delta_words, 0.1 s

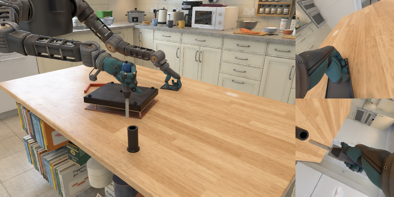R -61 261 717, 23 31 -92, 97 4 25, 0, tips 63 97 79, 21 37 81, 5 31 66, -11 34 68. L 153 522 1405, -3 99 -14, -98 0 21, 2, tips 17 -35 107, 18 -60 108, 6 -44 75, -10 -41 66. Base. Camera 521, 0 38 92, 100 1 0

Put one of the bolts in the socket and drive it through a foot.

R up 1 tipaway 0t501499501i500500496m500503495r499502497 L right 0 open 1t500500500i500500501m500501499r500500500 B500500500
